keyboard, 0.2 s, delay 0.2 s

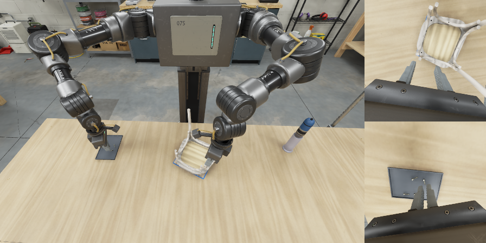R -377 670 450, 0 100 1, 30 1 -95, 9. L 100 578 335, -15 99 8, 43 -1 90, 48. Base. Camera 713, -1 74 67, 100 2 0

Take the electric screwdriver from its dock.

L> d45 r9 w13 q6 l1 z17
